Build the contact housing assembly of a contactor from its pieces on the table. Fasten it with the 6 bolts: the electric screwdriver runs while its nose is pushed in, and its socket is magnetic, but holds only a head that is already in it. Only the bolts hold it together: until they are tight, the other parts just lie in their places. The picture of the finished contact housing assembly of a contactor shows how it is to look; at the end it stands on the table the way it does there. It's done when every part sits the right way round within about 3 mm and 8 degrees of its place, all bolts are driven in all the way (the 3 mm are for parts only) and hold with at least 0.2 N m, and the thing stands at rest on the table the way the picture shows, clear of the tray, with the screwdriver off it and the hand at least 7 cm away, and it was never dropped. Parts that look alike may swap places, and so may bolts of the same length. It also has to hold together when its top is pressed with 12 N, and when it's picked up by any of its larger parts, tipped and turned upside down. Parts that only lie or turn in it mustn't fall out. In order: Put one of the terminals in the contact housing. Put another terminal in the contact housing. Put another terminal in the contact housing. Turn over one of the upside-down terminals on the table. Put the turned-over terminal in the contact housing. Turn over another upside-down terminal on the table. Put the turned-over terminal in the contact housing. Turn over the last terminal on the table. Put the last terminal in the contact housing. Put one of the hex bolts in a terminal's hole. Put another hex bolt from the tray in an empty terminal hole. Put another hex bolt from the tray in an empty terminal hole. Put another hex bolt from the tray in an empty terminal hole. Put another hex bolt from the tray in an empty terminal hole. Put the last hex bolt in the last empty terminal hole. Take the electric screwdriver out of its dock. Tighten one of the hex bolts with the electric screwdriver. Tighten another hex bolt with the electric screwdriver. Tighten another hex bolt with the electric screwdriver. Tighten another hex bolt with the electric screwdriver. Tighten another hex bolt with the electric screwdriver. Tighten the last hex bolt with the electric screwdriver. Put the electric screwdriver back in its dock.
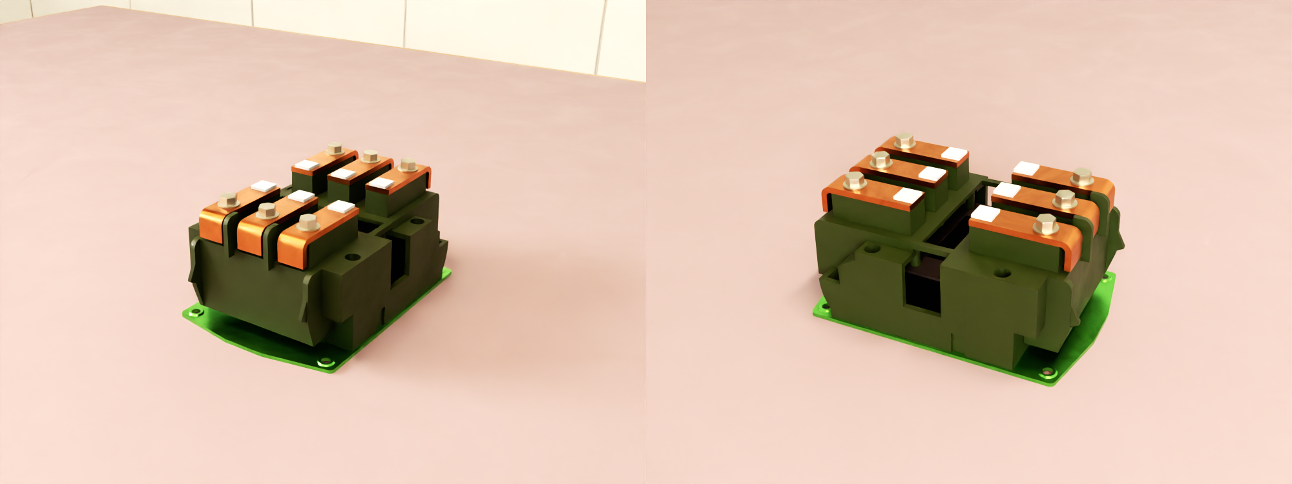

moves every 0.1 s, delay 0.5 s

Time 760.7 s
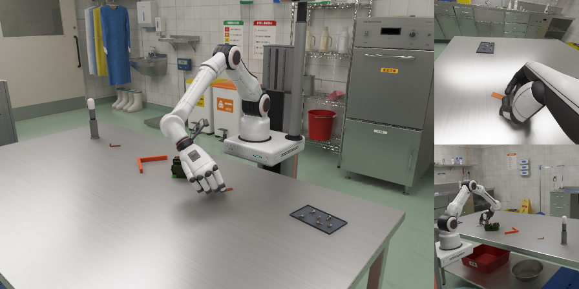C518 R506644554544589515535499406000t524550655i526580657m509562604r486557593l470556583e512535646

R501487504496509519500m500500496r500501496l500500497
R502487504496510521500m500500496r500501496l500501497
R502489504496511522500m500500496r500501496l500501497
R502491505497512523500m500501496r500501497l500501497
